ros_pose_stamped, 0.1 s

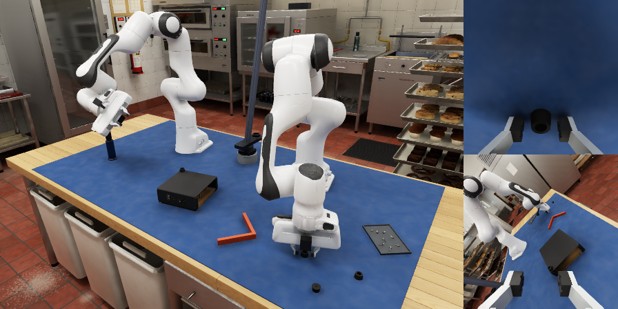R 501 -267 311, 1 98 -20, 71 -15 -69, 38. L 476 552 16, 1 0 -100, -42 91 0, 38. Camera 1257 891 717, -72 -57 -40, -61 79 -3
right_pose: {position: {x: 0.5014, y: -0.2665, z: 0.3108}, orientation: {x: -0.716, y: -0.295, z: -0.245, w: 0.583}}
right_gripper: {position: 0.0380}
left_pose: {position: {x: 0.4764, y: 0.5525, z: 0.0163}, orientation: {x: -0.214, y: 0.977, z: 0.000, w: 0.003}}
left_gripper: {position: 0.0375}

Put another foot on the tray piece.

right_pose: {position: {x: 0.5164, y: -0.2758, z: 0.3313}, orientation: {x: -0.665, y: -0.275, z: -0.267, w: 0.641}}
left_pose: {position: {x: 0.4761, y: 0.5525, z: 0.0139}, orientation: {x: -0.214, y: 0.977, z: 0.000, w: 0.004}}
